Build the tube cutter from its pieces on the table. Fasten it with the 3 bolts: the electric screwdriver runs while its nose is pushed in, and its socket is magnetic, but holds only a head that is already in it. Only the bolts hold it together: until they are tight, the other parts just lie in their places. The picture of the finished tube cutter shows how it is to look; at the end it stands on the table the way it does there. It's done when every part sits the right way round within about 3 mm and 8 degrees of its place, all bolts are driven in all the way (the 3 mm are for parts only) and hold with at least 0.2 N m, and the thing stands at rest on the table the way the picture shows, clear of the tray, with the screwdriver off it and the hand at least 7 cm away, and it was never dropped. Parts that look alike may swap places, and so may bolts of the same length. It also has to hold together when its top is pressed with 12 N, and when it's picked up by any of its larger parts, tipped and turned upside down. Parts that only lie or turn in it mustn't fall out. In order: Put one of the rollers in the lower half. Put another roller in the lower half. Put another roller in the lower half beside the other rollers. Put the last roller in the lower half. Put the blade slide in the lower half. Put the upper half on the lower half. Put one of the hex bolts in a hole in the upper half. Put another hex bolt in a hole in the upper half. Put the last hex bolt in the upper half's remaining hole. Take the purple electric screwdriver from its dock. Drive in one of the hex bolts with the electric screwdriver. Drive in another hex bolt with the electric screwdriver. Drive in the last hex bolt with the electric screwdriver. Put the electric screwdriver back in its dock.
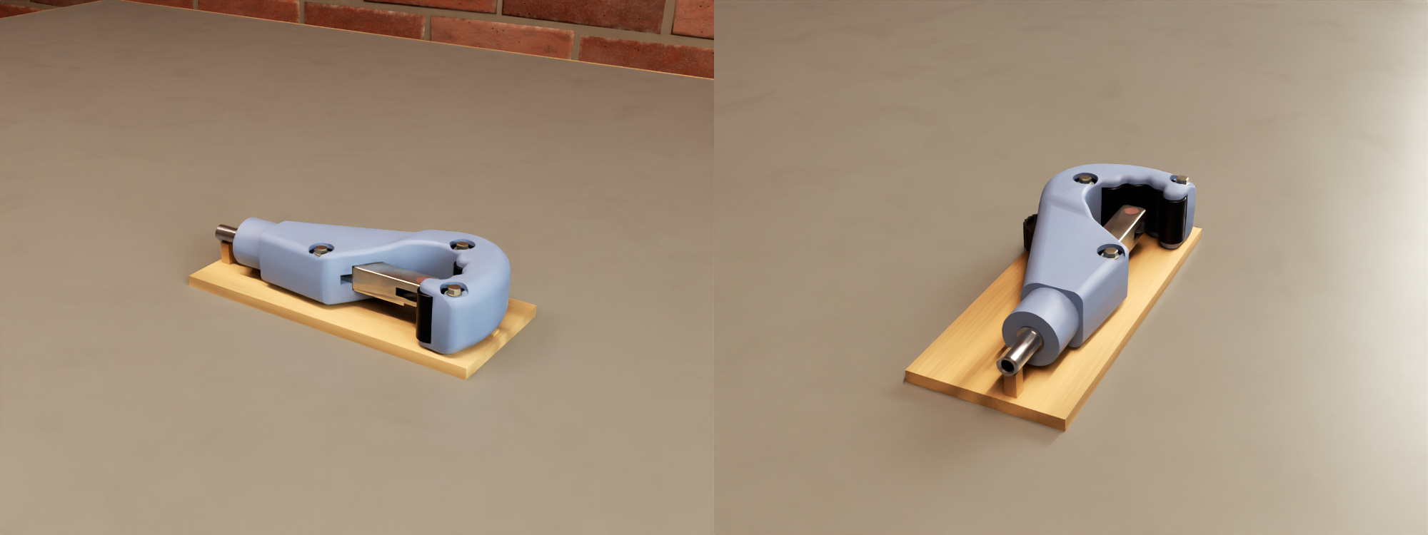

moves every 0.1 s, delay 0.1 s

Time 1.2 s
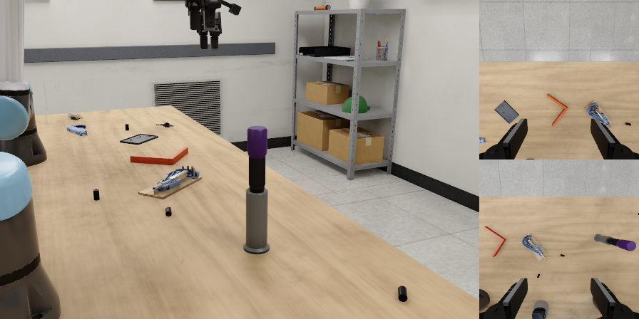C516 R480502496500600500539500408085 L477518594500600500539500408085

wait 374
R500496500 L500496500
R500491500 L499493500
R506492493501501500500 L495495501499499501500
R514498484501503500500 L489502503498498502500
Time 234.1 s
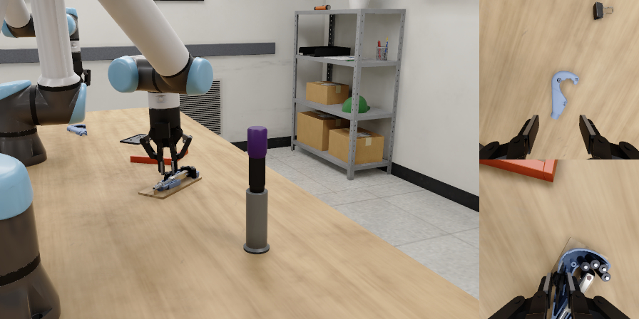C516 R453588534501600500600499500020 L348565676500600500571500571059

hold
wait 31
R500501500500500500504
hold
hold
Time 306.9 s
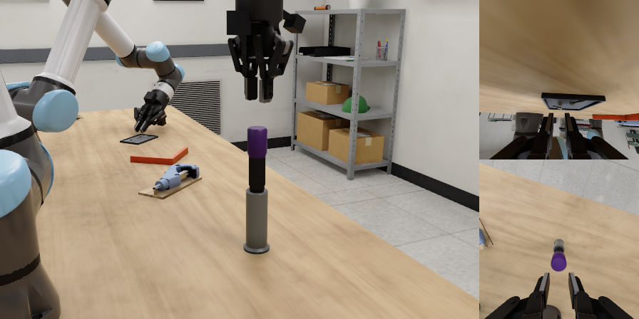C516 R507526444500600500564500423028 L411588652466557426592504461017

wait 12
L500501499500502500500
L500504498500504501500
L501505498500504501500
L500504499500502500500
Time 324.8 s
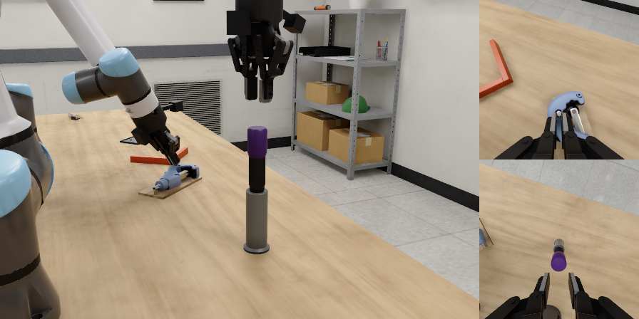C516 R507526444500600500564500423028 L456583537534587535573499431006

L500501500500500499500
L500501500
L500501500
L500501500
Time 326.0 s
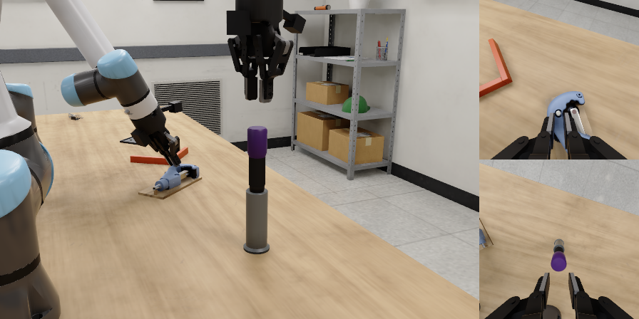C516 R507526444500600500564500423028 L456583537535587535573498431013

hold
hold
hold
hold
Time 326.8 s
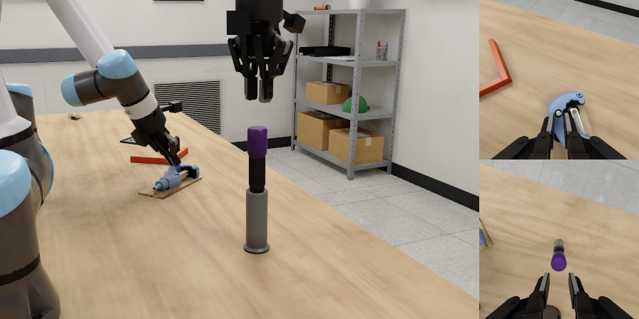C516 R507526444500600500564500423028 L456583537535587535573498431013

hold
hold
hold
hold
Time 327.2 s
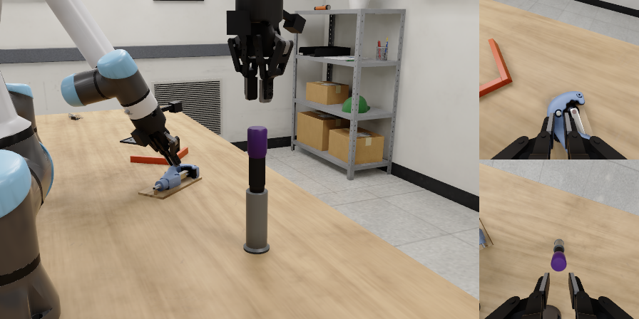C516 R507526444500600500564500423028 L456583537535587535573498431013

hold
hold
hold
hold
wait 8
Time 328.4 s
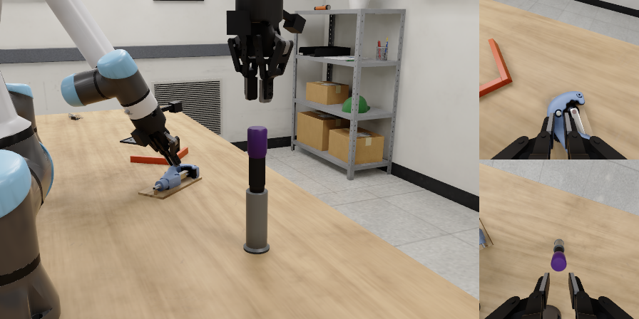C516 R507526444500600500564500423028 L456583537535587535573498431013

hold
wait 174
L500498501
L500493501
L500482501
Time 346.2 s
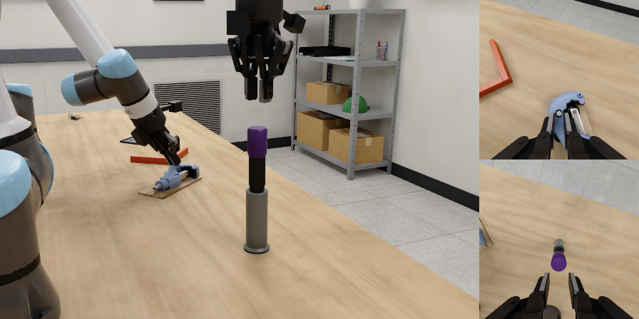C516 R507526444500600500564500423028 L456583538535587535573498431013

L499471501501501501500
L500460502502503503500
L501453503504506506500
L500449504507509508500
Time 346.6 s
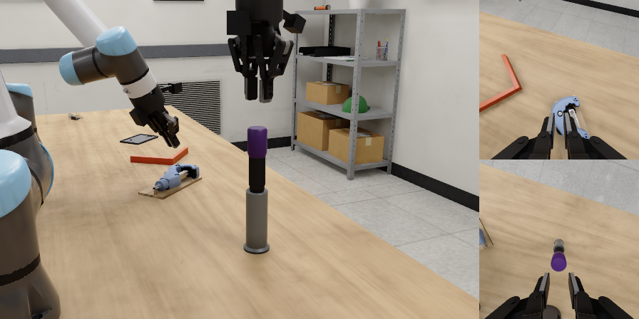C516 R507526444500600500564500423028 L456568538534587535570502429013

L499448504508510510500
L498447505509511511500
L496449506509512512500
L493451509508511512500
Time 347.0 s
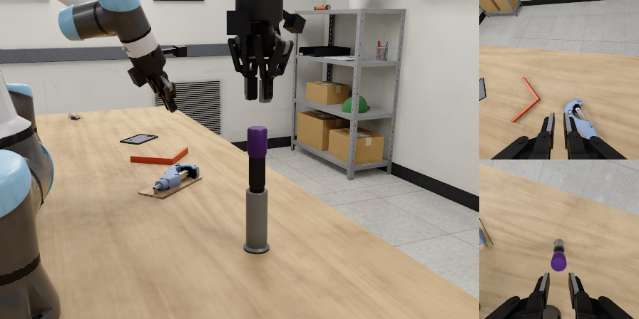C516 R507526444500600500564500423028 L456546540528587541556520419013

L492450515508511512503
L490452519508512512500
L489458521508511512500
L487463527508511513500
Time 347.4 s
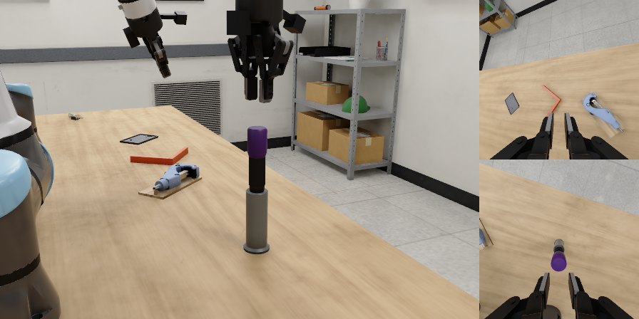C516 R507526444500600500564500423028 L451525547521586546535537414016

L483471535507511513500
L481480541506511513500
L479488545507511514500
L478495545507511514500
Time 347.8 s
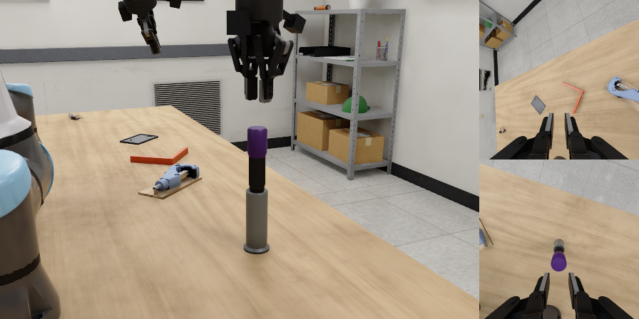C516 R507526444500600500564500423028 L444513563513585551512550414016

L477497545506511513500
L477498545506511513500
L478499546506511514500
L479500548506510514500
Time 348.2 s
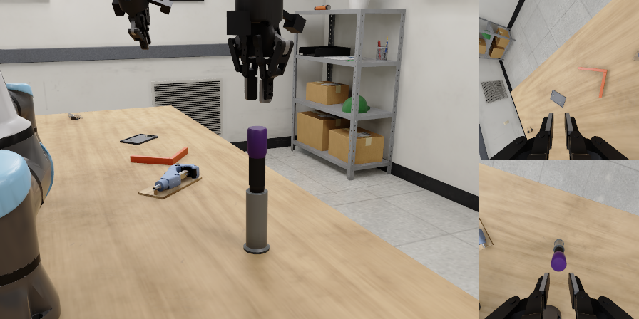C516 R507526444500600500564500423028 L433512583506582557486557419016

L480501547505510514500
L479502547505510514500
L479504547505511514500
L479507545505510514500
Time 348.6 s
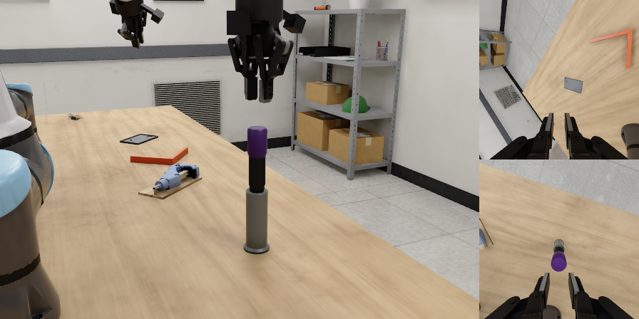C516 R507526444500600500564500423028 L424512604499579562461557427016

L478509544505510515500
L479517540504510515500
L480528537504510515500
L483538532504510515500
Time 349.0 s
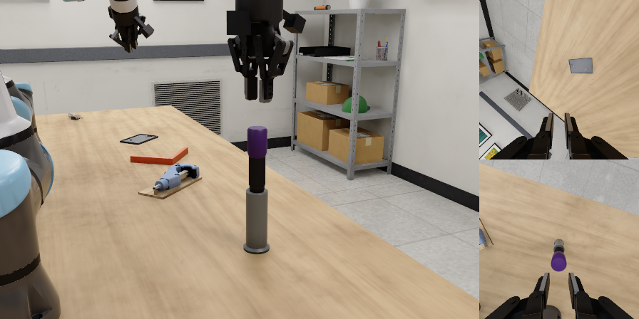C516 R507526444500600500564500423028 L414519622492574566438549438016

L486544526504510515500
L488547520504509515500
L490548515503509515500
L492549512502509516500
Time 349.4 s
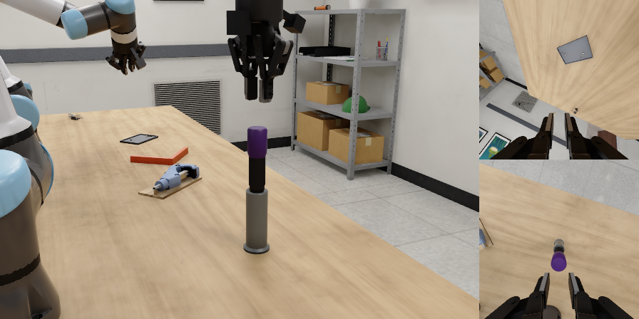C516 R507526444500600500564500423028 L408538633485569571421534450016

L494552511502509516500
L497554509502509516500
L500551507502508516500
L500551506502508515500
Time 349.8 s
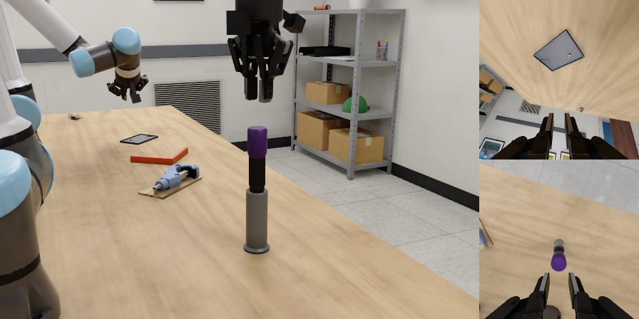C516 R507526444500600500564500423028 L407560637479563574409514462016

L500551506501507513500
L499547504501505510500
L498542501501503507500
L498531499501502503500
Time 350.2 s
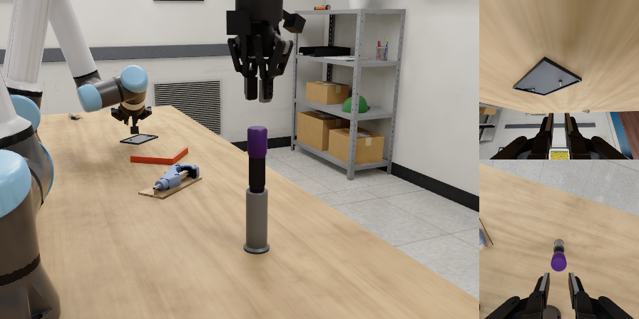C516 R507526444500600500564500423028 L406582639474558577405497470016

L499520500
L500509500
hold
L501501500
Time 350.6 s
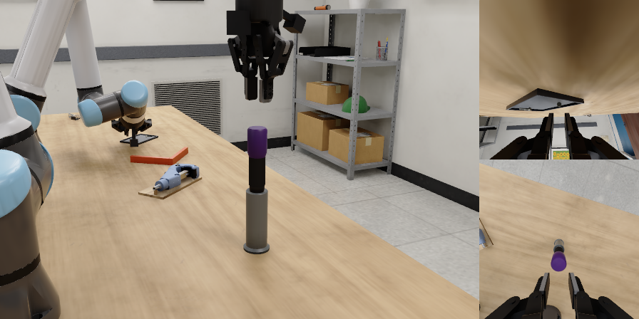C516 R507526444500600500564500423028 L406589639474557578404496471016

hold
L500500500
hold
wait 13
L501502499500497500500
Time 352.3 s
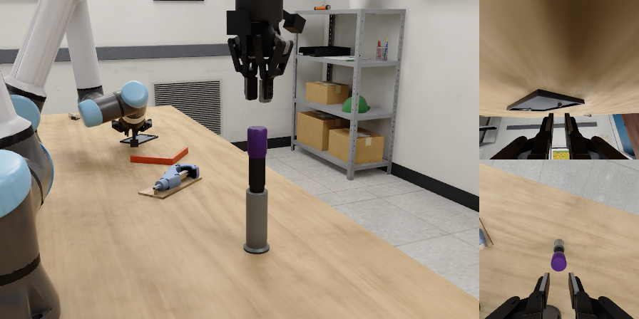C516 R507526444500600500564500423028 L406589639474557578404496471016

L501504499500494500500
L500505499
L500505499
L500504499
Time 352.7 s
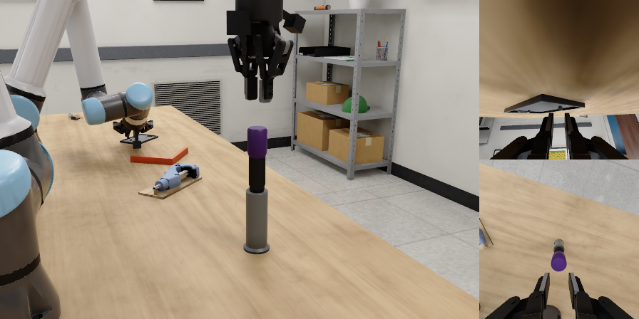C516 R507526444500600500564500423028 L406591639470557577406496466016

L500503499
L500503499
hold
L500500500
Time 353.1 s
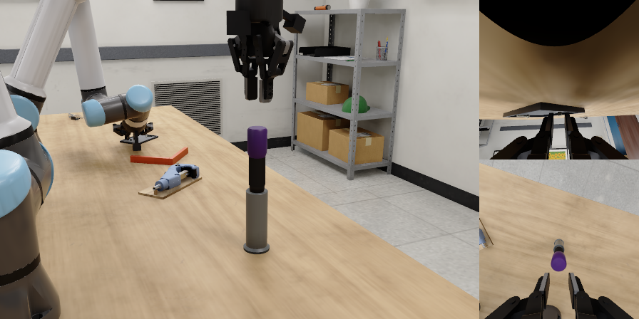C516 R507526444500600500564500423028 L406592638470557576406496466016

hold
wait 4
L500500500500500500484
hold
hold
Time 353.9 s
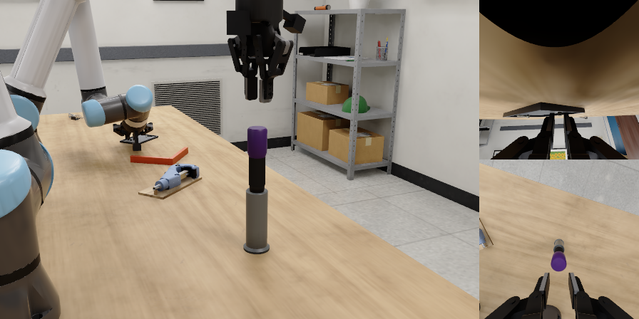C516 R507526444500600500564500423028 L406592638470557576406496466006

hold
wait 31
L499498500
L499494500
L500486499499500501500
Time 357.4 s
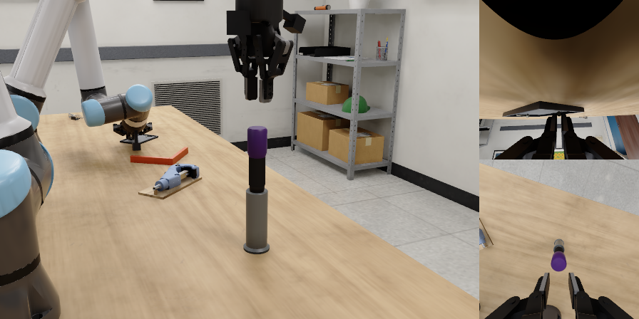C516 R507526444500600500564500423028 L406591638470557576406496467006

L502476495497500502500
L506471488494501502500
L512473478489503504500
L517479471485504506500
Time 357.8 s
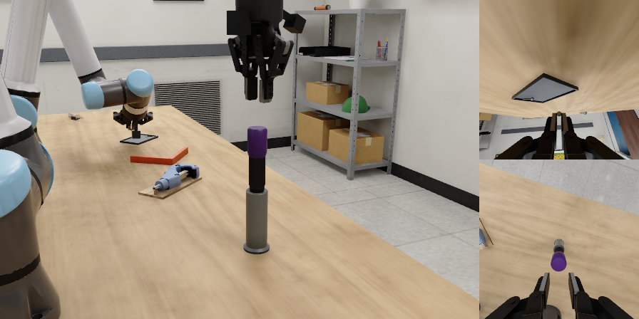C516 R507526444500600500564500423028 L408581635470561574405491469006

L522483469483505507500
L524487467482505507500
L525491466482505506500
L524495467482506506500
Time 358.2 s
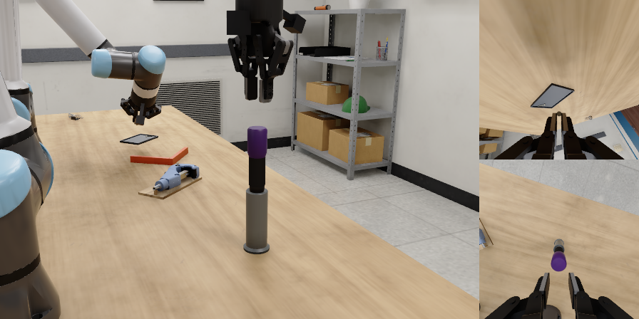C516 R507526444500600500564500423028 L418574620468573560405475480006

L524498466482506505500
L524499465482506505500
L524499466482507505500
L523499467482507504500
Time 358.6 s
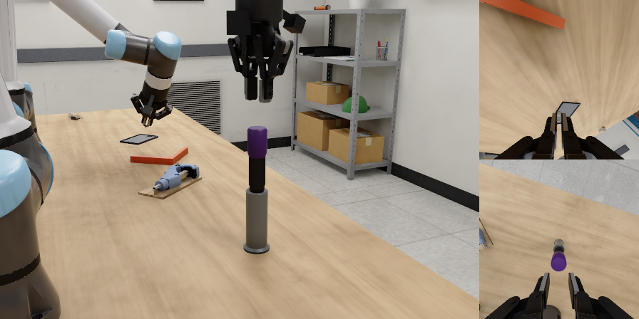C516 R507526444500600500564500423028 L428573605467584543407465498006

L524500466482507503500
L525501467482507503500
L525502466482507503500
L524502466482507502500
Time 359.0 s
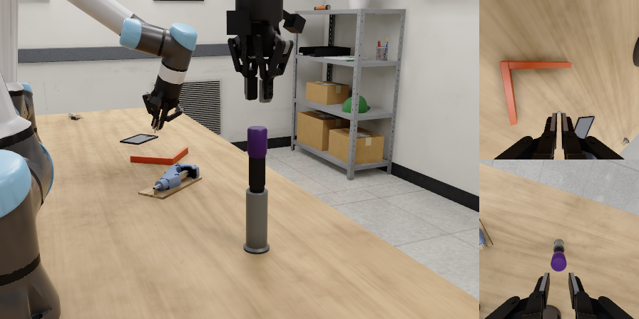C516 R507526444500600500564500423028 L439572591466591525409461518006

L524502466482508501500
L524502467482508500500
L524502465482508500500
L525502464482508500500
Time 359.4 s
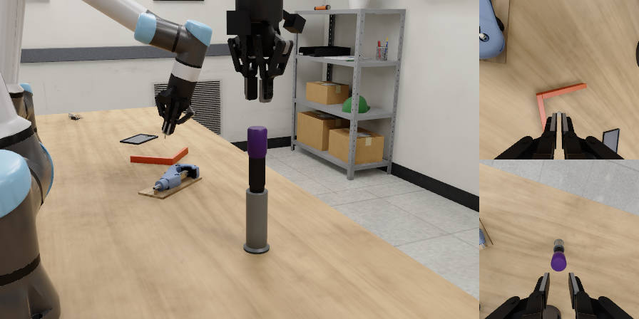C516 R507526444500600500564500423028 L449573576467594505413467538006

L526502465482508499500
L525502466482507499500
L526502465482508498500
L526503465482508498500
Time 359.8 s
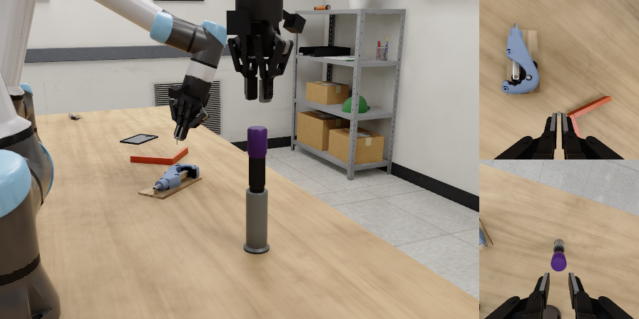C516 R507526444500600500564500423028 L459573560467593485419480555006

L525504465483507497500
L523506466484506497500
L520511471488504498500
L516515480493502499500
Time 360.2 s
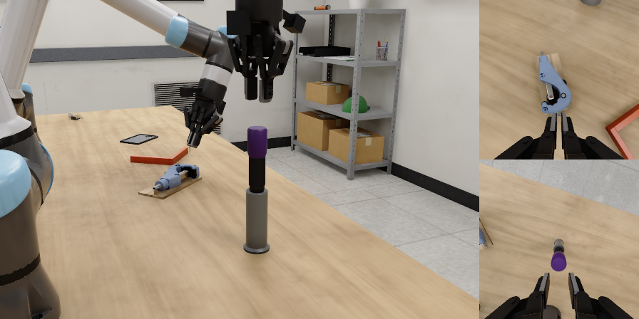C516 R507526444500600500564500423028 L469574545467589468425496567006

L509516490497501499500
L504513498
hold
hold
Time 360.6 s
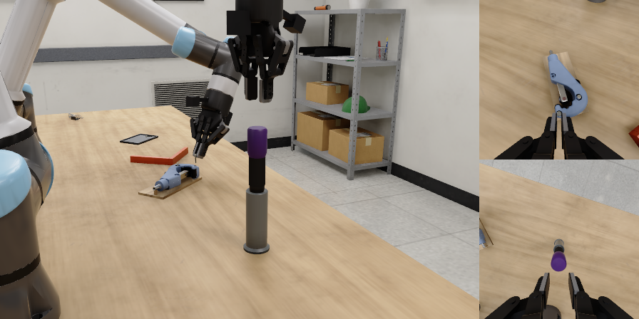C516 R507526444500600500564500423028 L473580541467588465426500568006

L500501500
hold
hold
hold
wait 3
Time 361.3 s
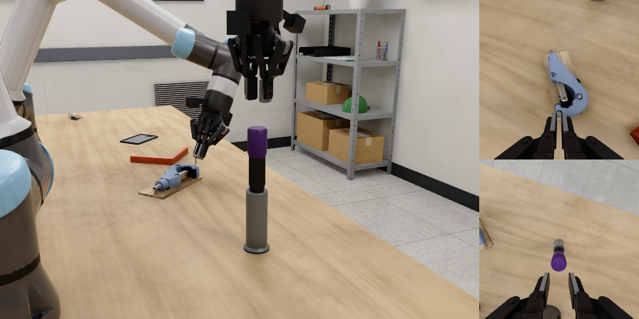C516 R507526444500600500564500423028 L473580541467588465426500568006

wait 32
L500500500499500499500
L500501500498500498500
L500502500498500499500
L501503501
L501503501
